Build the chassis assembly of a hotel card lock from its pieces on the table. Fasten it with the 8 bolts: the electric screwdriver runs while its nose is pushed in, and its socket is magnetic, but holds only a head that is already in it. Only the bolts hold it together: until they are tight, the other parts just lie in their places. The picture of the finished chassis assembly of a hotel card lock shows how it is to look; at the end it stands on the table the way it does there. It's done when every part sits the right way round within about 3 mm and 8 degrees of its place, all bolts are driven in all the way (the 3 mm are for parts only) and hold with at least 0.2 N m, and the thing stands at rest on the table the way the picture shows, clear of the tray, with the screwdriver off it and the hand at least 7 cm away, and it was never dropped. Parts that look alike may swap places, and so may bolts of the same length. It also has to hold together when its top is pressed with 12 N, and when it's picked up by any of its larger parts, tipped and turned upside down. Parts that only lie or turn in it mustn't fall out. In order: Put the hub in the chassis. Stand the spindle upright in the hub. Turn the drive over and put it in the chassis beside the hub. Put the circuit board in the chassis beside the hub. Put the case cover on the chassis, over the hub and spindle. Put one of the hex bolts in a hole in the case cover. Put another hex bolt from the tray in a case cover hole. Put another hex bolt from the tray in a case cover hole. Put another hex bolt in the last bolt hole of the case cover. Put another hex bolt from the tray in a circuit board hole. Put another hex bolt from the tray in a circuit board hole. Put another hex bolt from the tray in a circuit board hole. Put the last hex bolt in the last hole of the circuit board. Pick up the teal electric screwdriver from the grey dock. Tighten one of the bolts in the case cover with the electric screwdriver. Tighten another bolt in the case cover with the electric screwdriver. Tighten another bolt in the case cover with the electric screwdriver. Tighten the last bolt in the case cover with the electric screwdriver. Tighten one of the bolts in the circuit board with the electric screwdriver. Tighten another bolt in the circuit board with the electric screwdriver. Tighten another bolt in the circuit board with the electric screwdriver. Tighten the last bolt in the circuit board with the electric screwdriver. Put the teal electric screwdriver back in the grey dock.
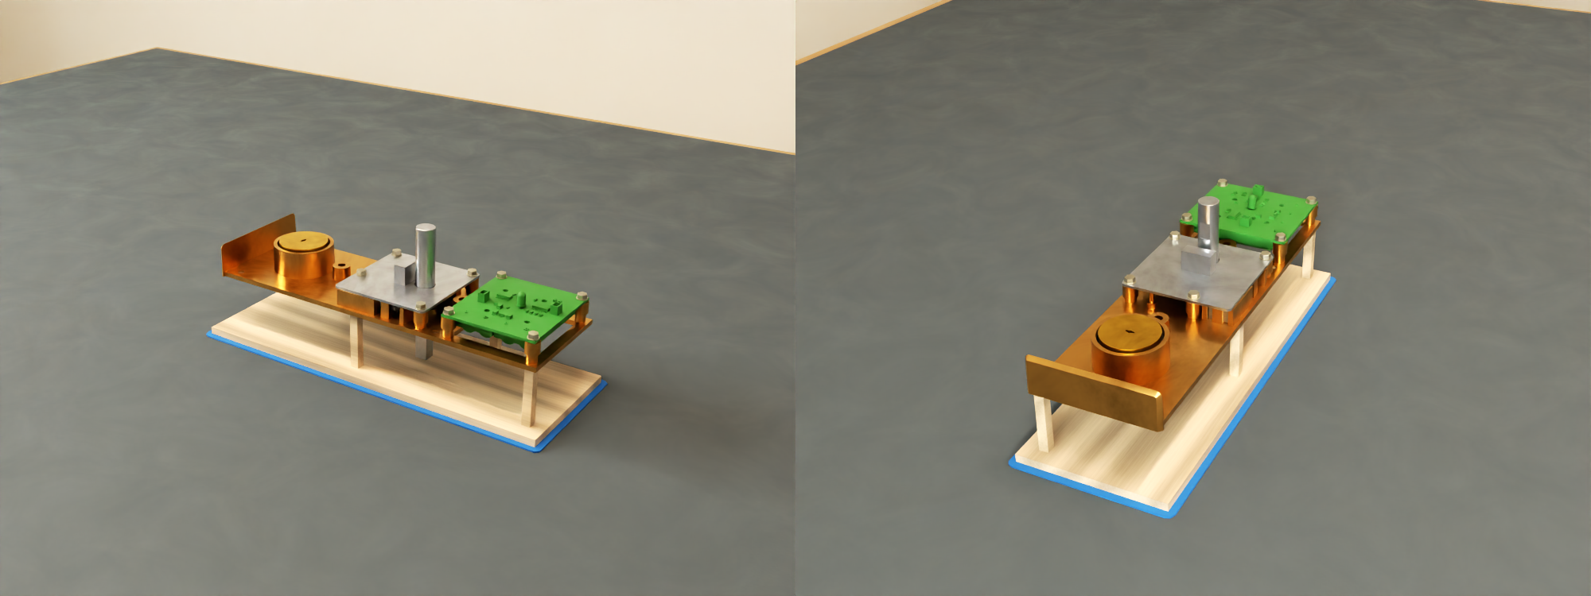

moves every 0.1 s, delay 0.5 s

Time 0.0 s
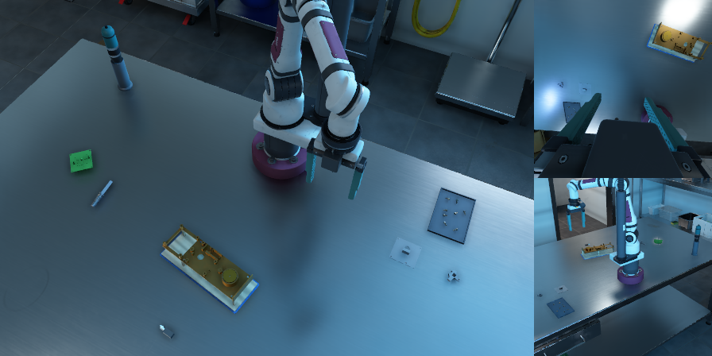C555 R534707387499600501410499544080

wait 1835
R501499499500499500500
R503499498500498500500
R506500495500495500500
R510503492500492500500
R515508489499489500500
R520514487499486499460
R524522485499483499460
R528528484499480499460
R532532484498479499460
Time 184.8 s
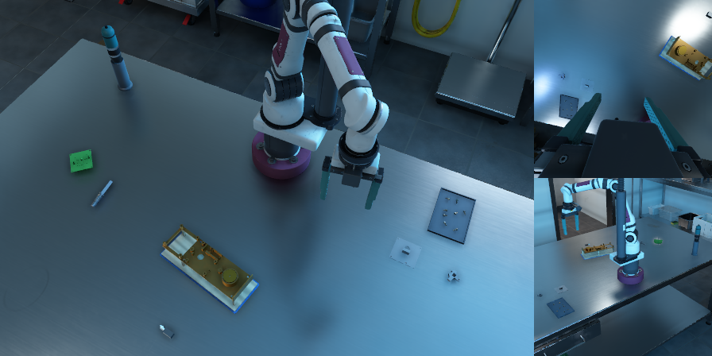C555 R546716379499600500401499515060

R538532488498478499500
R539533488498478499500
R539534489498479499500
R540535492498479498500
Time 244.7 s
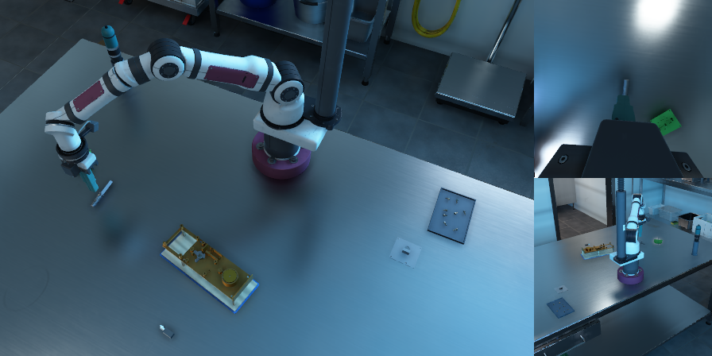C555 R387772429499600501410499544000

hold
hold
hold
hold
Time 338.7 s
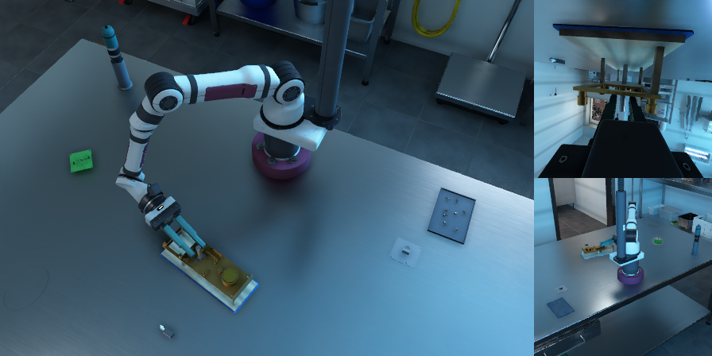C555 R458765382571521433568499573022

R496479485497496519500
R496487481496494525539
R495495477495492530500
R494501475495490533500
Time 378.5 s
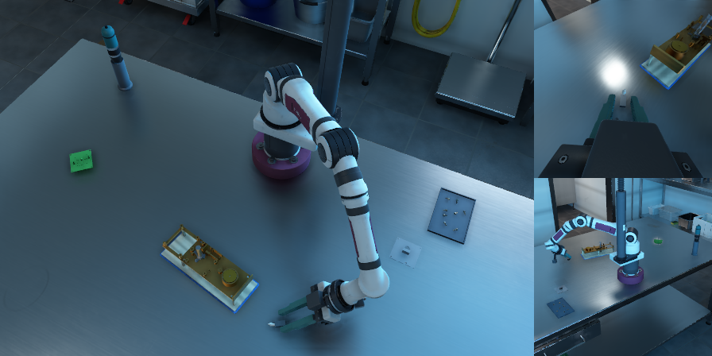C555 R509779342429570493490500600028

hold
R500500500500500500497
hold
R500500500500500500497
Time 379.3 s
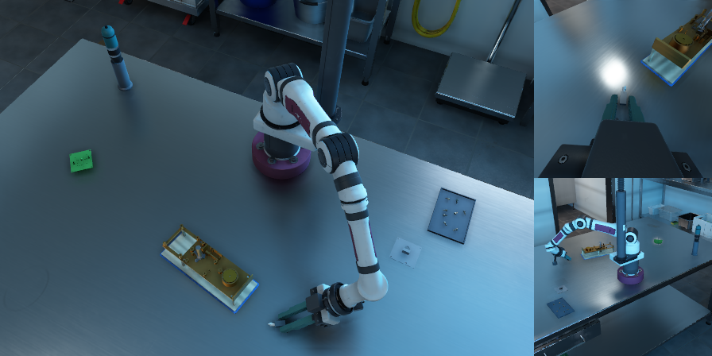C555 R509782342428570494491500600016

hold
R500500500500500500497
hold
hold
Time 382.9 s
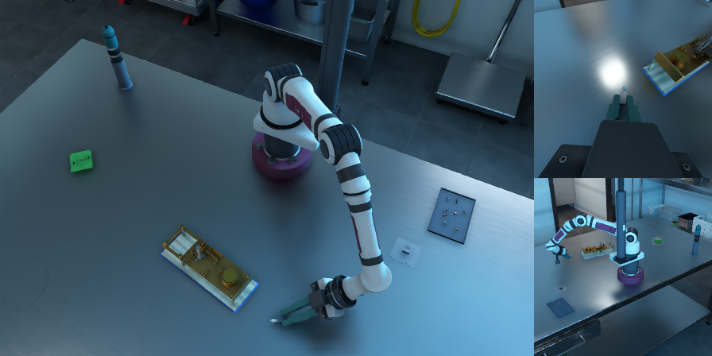C555 R511777345427567490468479592011

R508498512530473512500
R508498512530473513500
R508498511530473513500
R508498511531474514500
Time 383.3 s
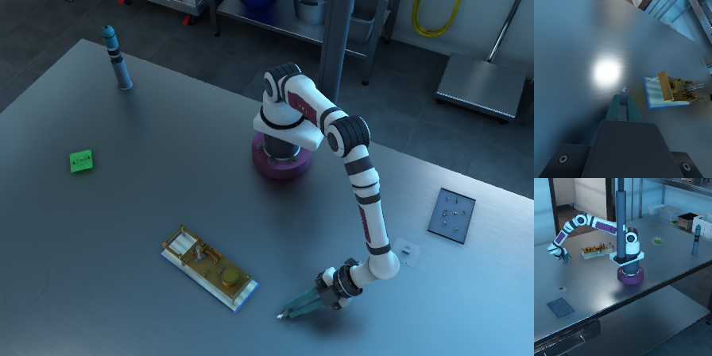C555 R516777350423561483439438550011

R507498511531475515500
R507498511531476515500
R508497511531477516500
R508497510531477516500
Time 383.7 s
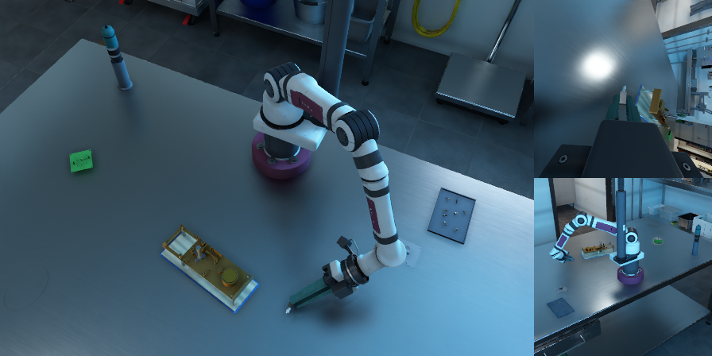C555 R519777355420555476444417494011

R507498510532477517500
R507498510532478517500
R508498511532479518500
R507500510530481517500
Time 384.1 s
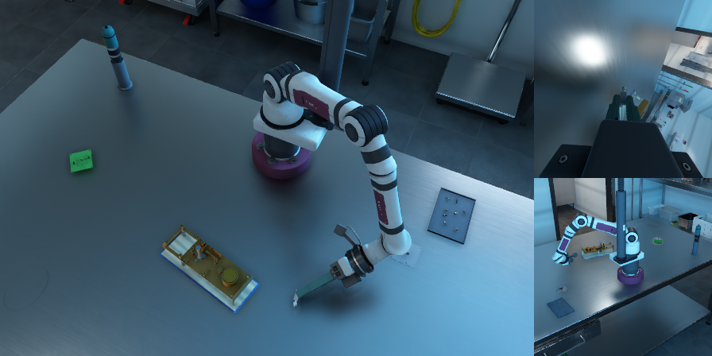C555 R522776361418549470474422442011

R506502509527484516500
R504503508522487514500
R504504506517490510500
R503505505512493507500
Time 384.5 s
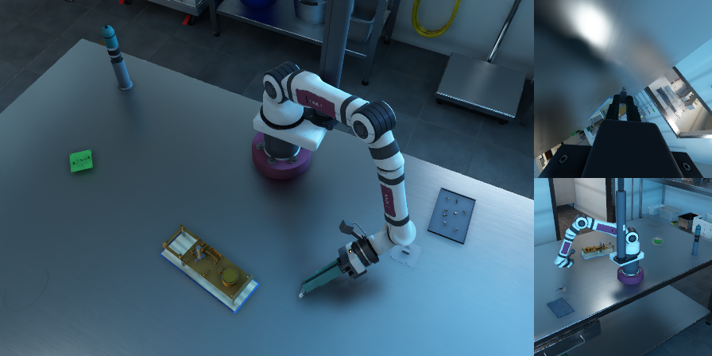C555 R524775365417544465509450414011

R503506503508496503500
R503506502505498498500
R504506502504500492500
R505505502505500488500
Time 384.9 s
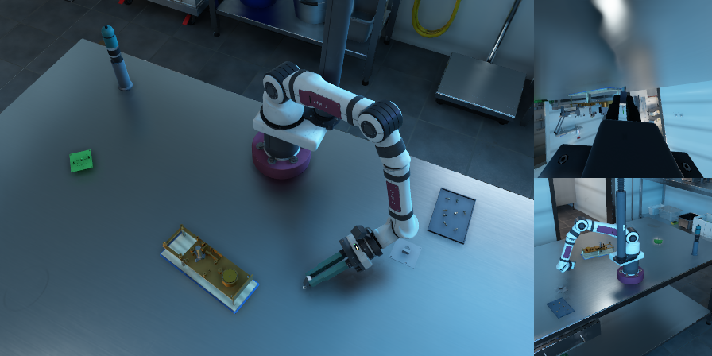C555 R526776369416538461538491408011

R506505502506500486500
R505504502507500485507
R504503502507500484500
R504503502507500484500
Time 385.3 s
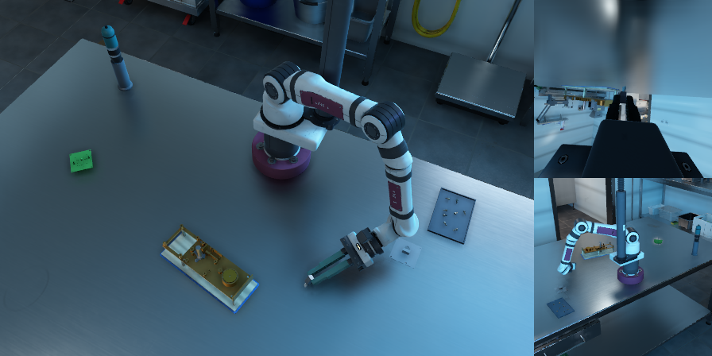C555 R528778370418543462542498409012

R504503501507501484500
R503503501507501484500
R503503501507500484500
R502503502507500485500
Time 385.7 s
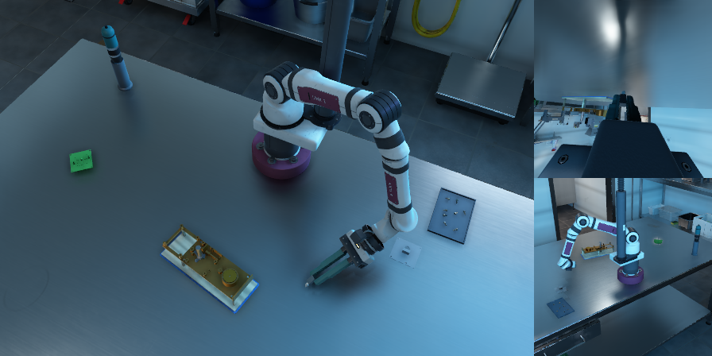C555 R530779371427560466542498409012

R502503502507500485500
R502504501507500485500
R502504501507500485500
R501503501507500485500
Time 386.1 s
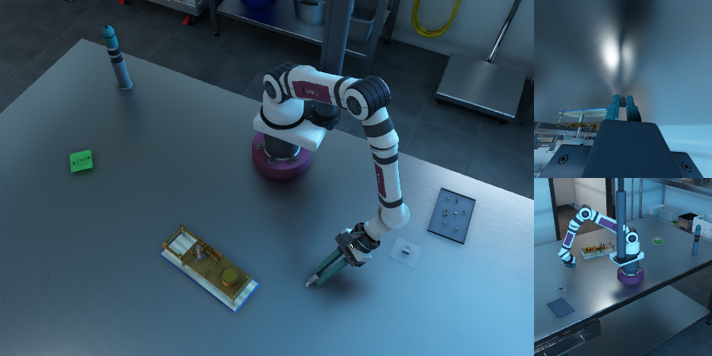C555 R531780372443577473541498409012

R501503501507500485500
R501503500506500485500
R501503500506501486500
R501503501506500487500
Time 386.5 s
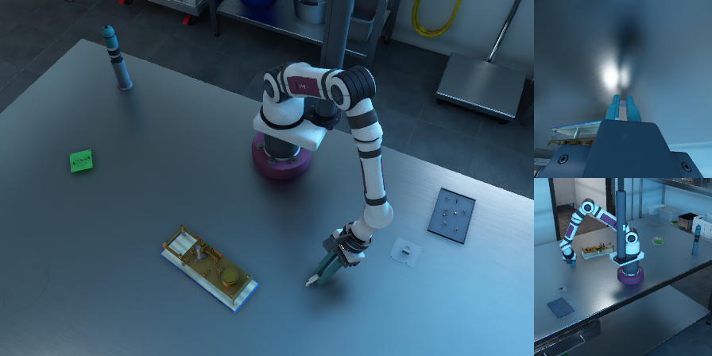C555 R533782373463591482541499409012

R501503501506500487500
R500502500505500489500
R500502500504500492500
R501501500502500495500
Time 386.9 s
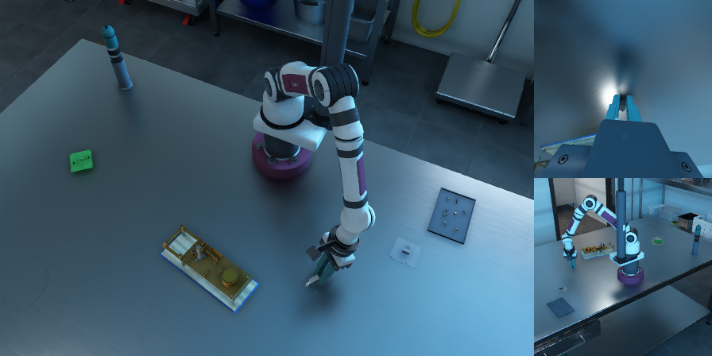C555 R533782373481598490540498409012

R501501500501500497500
hold
hold
hold
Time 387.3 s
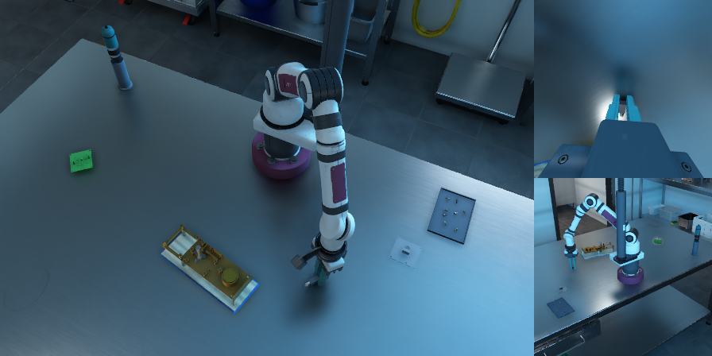C555 R533783373497600498540499408012

hold
hold
hold
hold
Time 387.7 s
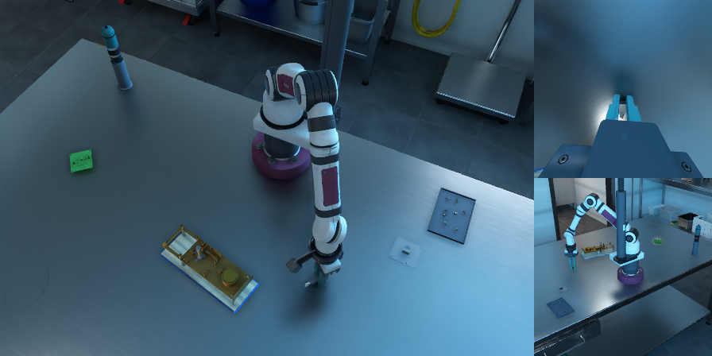C555 R533783373501600499540499408011

R499500500500500500514
R500500500500500500511
R500500500
hold
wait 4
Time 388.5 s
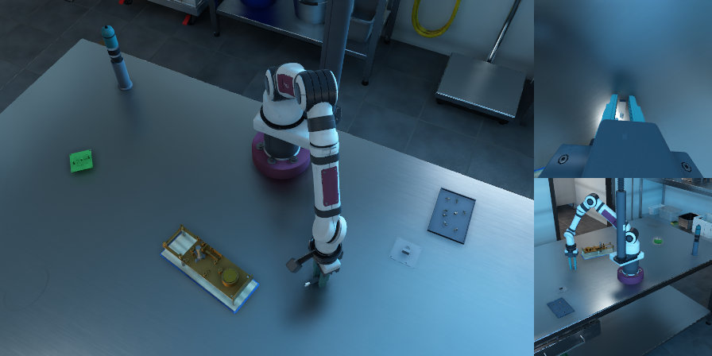C555 R533783373501600499540499408022

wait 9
R500499500
R500497501500500500512
R498494500
R496491499500500501500
R495489498
R495488497
R495490497
R496494498
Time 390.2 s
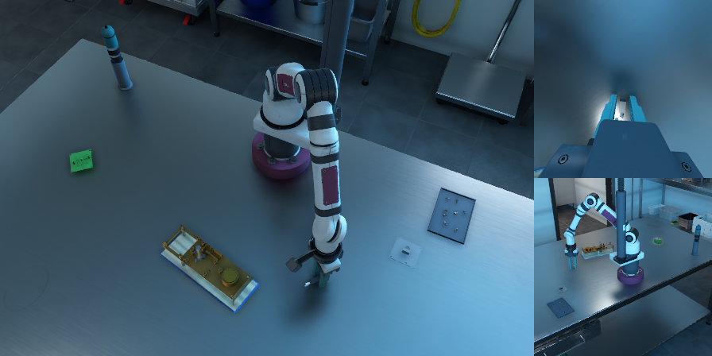C555 R533781373501600499540499408022

R498497499
hold
hold
hold
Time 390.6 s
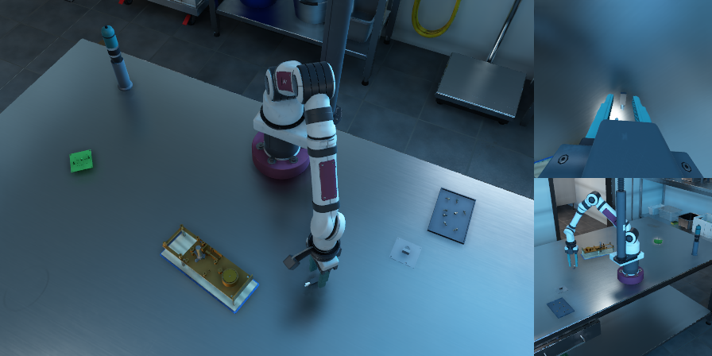C555 R531777372500600499540499408034

hold
hold
hold
hold
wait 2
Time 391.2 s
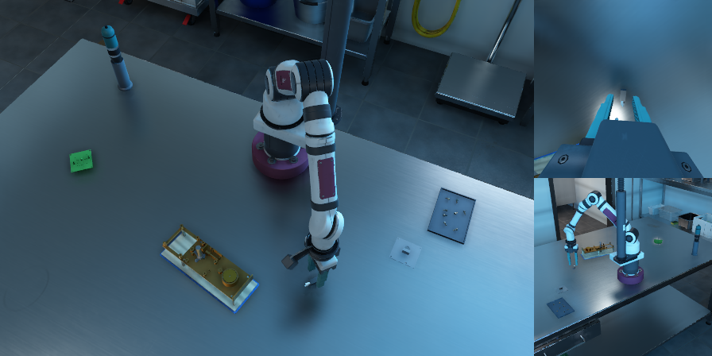C555 R530777372500600499540499408034

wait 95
R500500500500500500488
R500502500
R500504499
R499507499
R499509500
R499510500
R500509500
R500506500
R500503500
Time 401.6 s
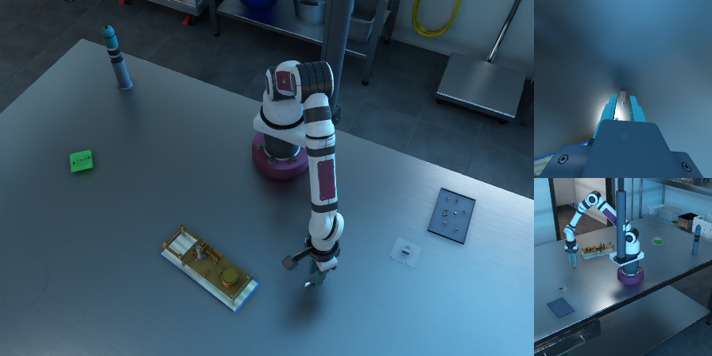C555 R530779371500600499540499408022

hold
hold
R500500500500500500478
hold
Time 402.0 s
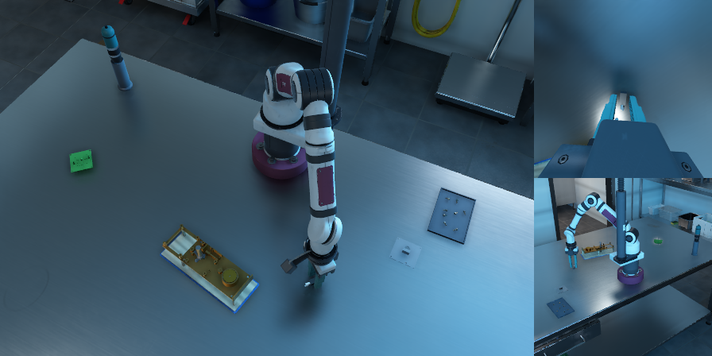C555 R530782371500600499540499408022

hold
hold
hold
hold
hold
